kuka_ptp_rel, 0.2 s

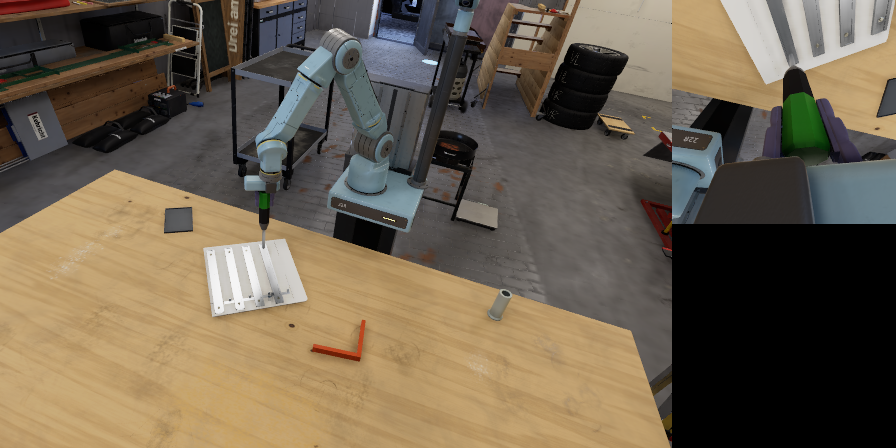R joints 23 30 -12 121 3 35 -83, 423 -226 964, 0 0 -100, 51 -86 0, 33. Torso joints 575. Base. Camera 1406 257 1691, -79 -20 -58, -33 93 12

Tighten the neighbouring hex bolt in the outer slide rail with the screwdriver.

PTP_REL {A1 0.07, A2 0.27, A3 0.10, A4 0.01, A5 0.16, A6 -0.32, A7 0.03}
GRIP(0.3)
